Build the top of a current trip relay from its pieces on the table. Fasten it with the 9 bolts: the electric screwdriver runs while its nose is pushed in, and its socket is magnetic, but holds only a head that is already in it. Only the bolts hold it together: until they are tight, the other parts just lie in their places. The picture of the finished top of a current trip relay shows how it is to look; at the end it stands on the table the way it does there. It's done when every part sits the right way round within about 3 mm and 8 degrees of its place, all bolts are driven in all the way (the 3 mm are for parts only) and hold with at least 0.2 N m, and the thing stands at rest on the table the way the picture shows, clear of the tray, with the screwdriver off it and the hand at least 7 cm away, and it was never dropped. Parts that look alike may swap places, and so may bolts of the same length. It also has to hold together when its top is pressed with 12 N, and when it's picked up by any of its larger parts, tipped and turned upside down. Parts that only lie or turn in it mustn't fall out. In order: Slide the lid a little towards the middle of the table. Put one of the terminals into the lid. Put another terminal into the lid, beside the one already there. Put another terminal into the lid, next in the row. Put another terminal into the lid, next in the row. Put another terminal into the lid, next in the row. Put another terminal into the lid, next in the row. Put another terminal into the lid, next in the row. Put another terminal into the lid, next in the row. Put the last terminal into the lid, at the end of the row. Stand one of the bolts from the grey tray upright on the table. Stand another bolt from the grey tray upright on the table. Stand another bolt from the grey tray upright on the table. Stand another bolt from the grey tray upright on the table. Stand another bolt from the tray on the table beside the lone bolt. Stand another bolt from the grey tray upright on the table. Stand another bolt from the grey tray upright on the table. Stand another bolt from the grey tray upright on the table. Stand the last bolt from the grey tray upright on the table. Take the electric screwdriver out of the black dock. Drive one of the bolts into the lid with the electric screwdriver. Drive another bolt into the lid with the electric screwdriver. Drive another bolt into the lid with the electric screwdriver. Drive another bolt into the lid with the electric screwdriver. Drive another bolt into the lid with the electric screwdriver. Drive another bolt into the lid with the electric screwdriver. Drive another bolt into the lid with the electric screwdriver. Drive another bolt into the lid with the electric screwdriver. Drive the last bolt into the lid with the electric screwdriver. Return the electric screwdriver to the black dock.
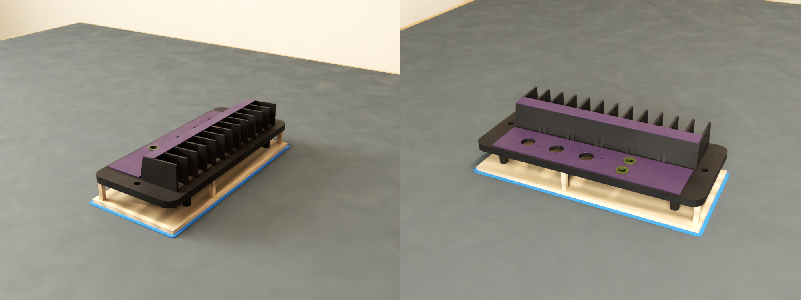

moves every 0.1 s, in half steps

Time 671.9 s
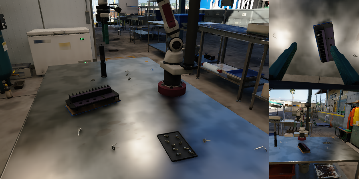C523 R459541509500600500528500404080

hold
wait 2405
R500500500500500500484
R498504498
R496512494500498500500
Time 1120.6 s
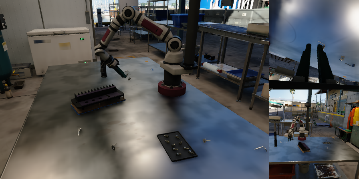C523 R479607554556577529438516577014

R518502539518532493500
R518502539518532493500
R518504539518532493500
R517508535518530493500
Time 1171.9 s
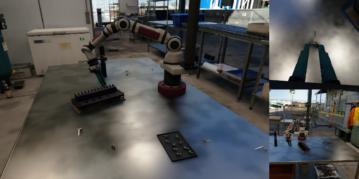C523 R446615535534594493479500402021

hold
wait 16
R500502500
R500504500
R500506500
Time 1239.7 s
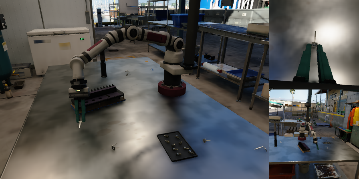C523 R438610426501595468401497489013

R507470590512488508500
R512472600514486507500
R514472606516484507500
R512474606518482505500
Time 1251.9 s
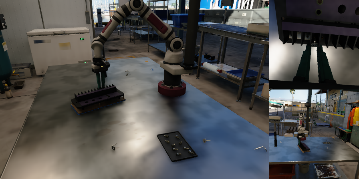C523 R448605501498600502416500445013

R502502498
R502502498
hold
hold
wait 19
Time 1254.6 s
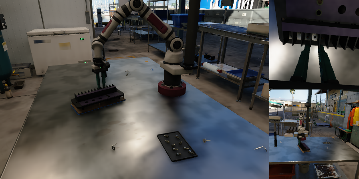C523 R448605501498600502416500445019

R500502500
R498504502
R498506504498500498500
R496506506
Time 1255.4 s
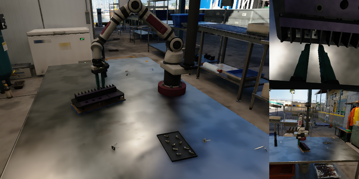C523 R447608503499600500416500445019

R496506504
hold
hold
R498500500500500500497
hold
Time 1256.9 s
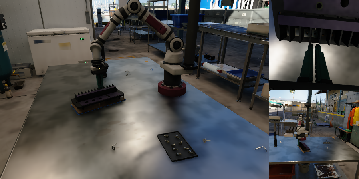C523 R446608503500600500416501445004

R504500496
hold
R502500496
R504500496
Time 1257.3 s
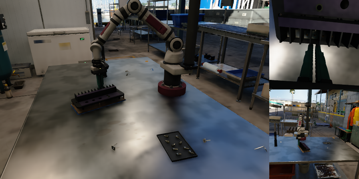C523 R447608502500600500416501445004

R504500496
R502500496
R504500496
R504500496
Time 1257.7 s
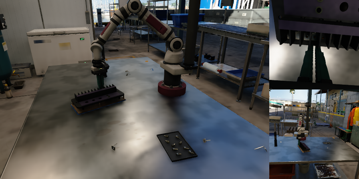C523 R448608501500600500416501445004

hold
R502502498
hold
hold
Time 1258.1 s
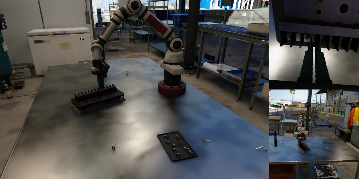C523 R448609501500600500416501445004

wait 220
R500498500
R498492502
R498484506500498500517
R499476514500496500500
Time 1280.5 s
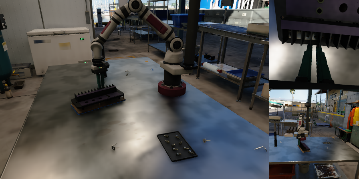C523 R448606502500600500417500444016

R501474526500492498500
R508480540500484496500
R514490551500474494500
R520498561500468492500
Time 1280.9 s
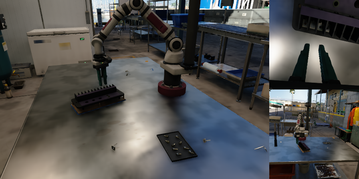C523 R450603511503600500426502433021

R523502567500466490500
R525504571500464490500
R527504571500464490500
R527504569502464490500
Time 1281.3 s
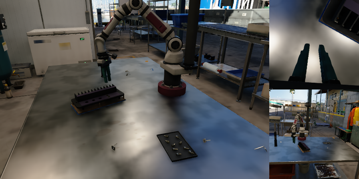C523 R455603526510599500446505416021

R527506569502464490500
R525506569500464490500
R525504569500464490500
R525506571502462492500
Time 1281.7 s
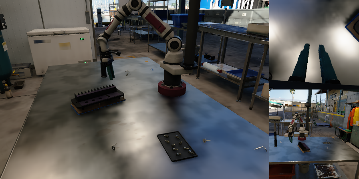C523 R460604540516599502471507404021

R527508571502462492500
R527508571502464490500
R525508571500464490500
R525508571500464490500
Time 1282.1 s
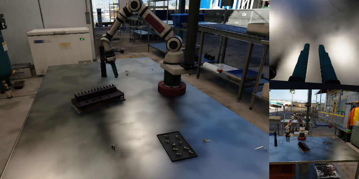C523 R466606555521598506498506400021

R525508571502464492500
R523508569502462492500
R525506569502462490500
R527504571502464490500
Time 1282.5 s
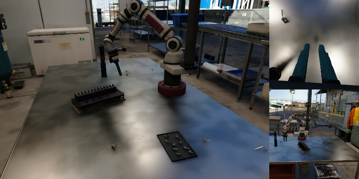C523 R472607570525596512526505404021

R527502571502464492500
R525504571502464492500
R523506567502464490500
R520508561502468492500
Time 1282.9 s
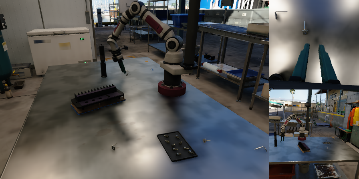C523 R477608584527595518550502413021

R516510553502472494500
R512516542502478494500
R509522528500486496500
R505524516
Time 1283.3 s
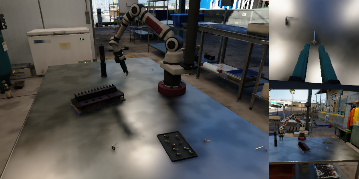C523 R480612592527594521561500421021

R500522506502496500500
R498518500
R500514498
R500510498
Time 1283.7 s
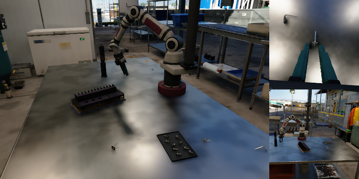C523 R480616592527594522562500422021

R500508500
hold
R500502500
R500502500
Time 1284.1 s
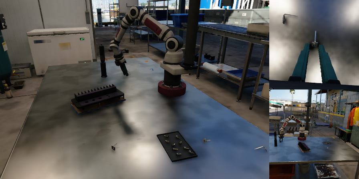C523 R480617592527594522562500422021

hold
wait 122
R500502500
hold
R500504498
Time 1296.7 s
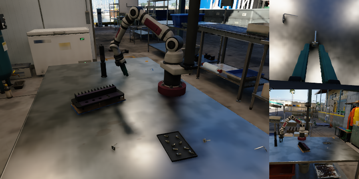C523 R480617592527594522562500422021

hold
hold
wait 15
R500502500500500500497
hold
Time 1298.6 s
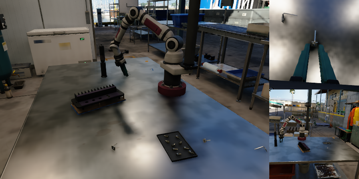C523 R480618592527594522562500422019

R500502500500500500497
hold
R500502500500500500497
hold
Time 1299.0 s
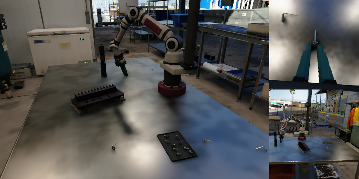C523 R480618592527594522562500422013

R500502502500500500497
hold
R500502500500500500497
hold
hold
hold
hold
hold
hold
hold
hold
R500502500500500500497
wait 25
R500496500
R500490500
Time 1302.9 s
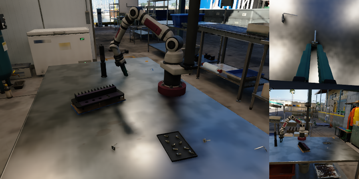C523 R480617592527594522562500422013

R498478496500502502500
R494470488500506502500
R487470474500514504500
R482474459500522506500
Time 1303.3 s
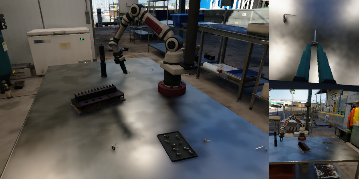C523 R478612589527594521558502419013

R478478445500530506500
R475482435500534508500
R471486429500536510500
R469488427500538510500
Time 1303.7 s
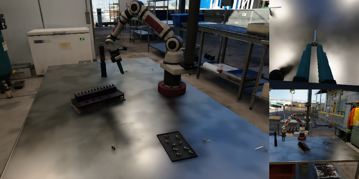C523 R474608578526595517540505409013

R469488427498538510500
R469486429498538510500
R469486429498538510500
R469488427500538510500
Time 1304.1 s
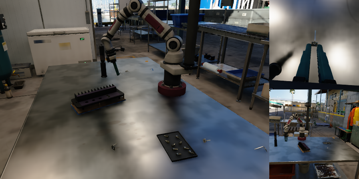C523 R467605563522597511513508401013

R471486427500538510500
R471484427498538510500
R471484427498538510500
R473484429498538510500
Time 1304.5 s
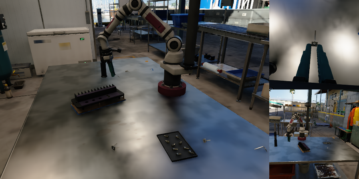C523 R461602547518598507485509402013

R473484429498538510500
R471486429500536510500
R471486429500536510500
R471486431498538510500
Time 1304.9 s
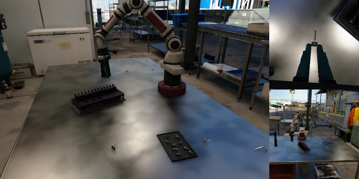C523 R454598531511599504455508411013

R471486429498538510500
R469484427500538510500
R469484425500538510500
R469486427498536510500
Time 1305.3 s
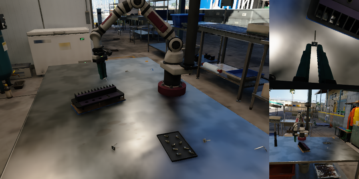C523 R448595515505600503432505427013

R473492433498534510500
R478498441500530508500
R482512455500522506500
R489524468498512504500
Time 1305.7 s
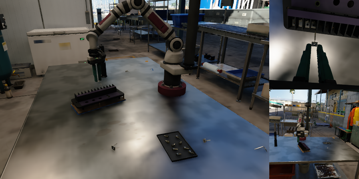C523 R443595503500600503418502443013

R495528482498506504500
R500526492
R502522496
R502518496
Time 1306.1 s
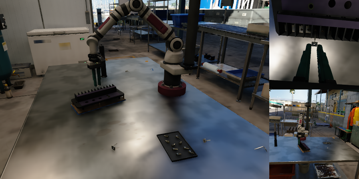C523 R443600500499600502416500445013

R502514498
R500510498
R500508500
R500506500
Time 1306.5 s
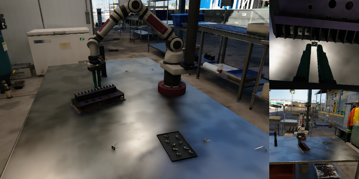C523 R443603500499600502416500445013

R502504500
R500502498
hold
R500502500
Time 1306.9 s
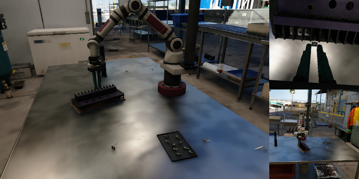C523 R443603500499600502416500445013

hold
hold
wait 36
R500500498
hold
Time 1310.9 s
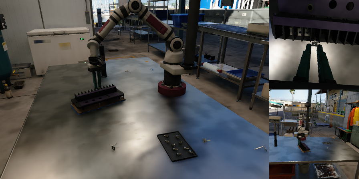C523 R443604500499600502416500445013

R502502496
R504502494
R504502494
hold
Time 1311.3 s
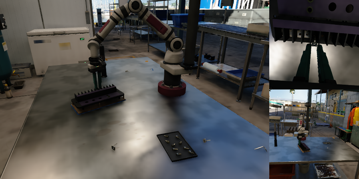C523 R444604499499600502416500445013

hold
hold
hold
hold
hold
hold
hold
hold
hold
hold
hold
hold
hold
hold
hold
hold
hold
hold
hold
hold
hold
hold
R500498500500502500500
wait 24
R502502500
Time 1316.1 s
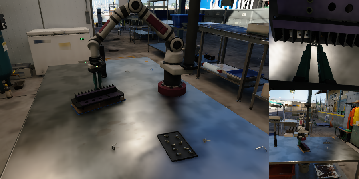C523 R444604499499600502416500446013

hold
hold
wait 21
R500502500
R500504500
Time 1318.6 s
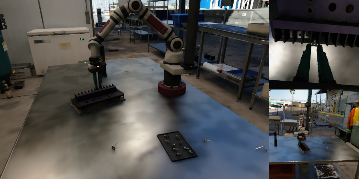C523 R444604499499600502416500446013

hold
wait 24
R500502500
R502504500
R502506500
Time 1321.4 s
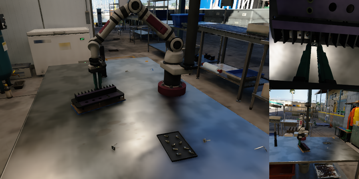C523 R444605499499600502416500446013

R500504498
R500502498
R502502498
R502502498
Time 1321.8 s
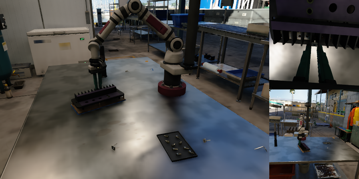C523 R444606498499600502416500446013

R500502498
hold
hold
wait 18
R500500500500500500506
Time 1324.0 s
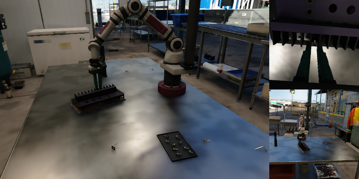C523 R444606498499600502416500446013

hold
hold
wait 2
R498502502
R494506506
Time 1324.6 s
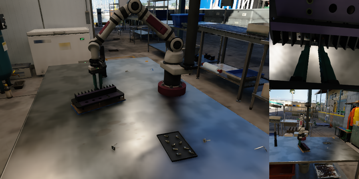C523 R444606498499600502416500446019

R494508508498498498500
R494508508
R494506506498500498500
R494504504
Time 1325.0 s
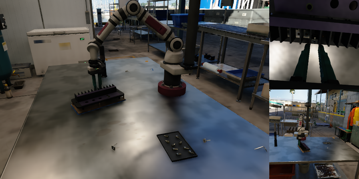C523 R443608500500600501416500445019

hold
hold
R500500500500498500497
hold
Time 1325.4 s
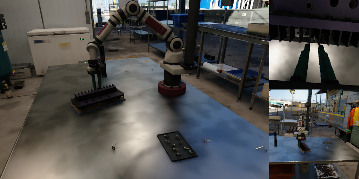C523 R442608500500600501416500445016

R500500500500500500497
hold
R500500500500500500497
hold
